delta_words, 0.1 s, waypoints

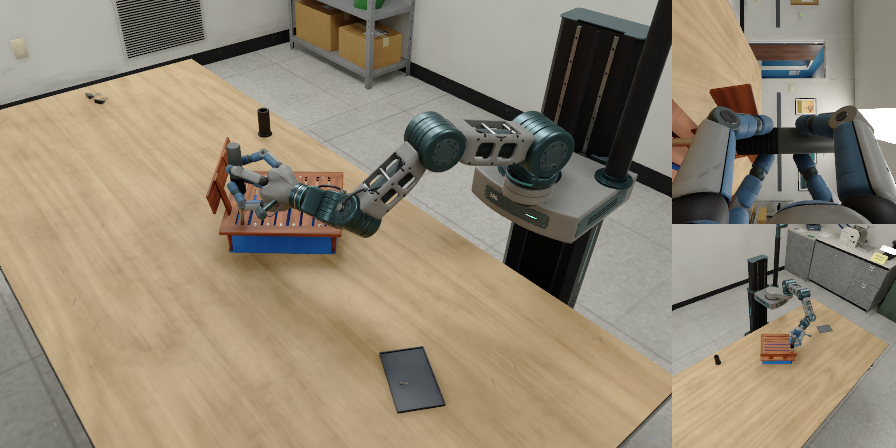R -224 761 1186, -86 -2 51, 38 -70 60, 41, tips 0 -31 156, 32 0 156, 0 30 156, -30 0 156. Base. Camera 1746, 0 61 79, 100 0 0

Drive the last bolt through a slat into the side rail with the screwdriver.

R up 3 tipaway 0 close 15t498527486i474488488m488473487r539490476 B501500500
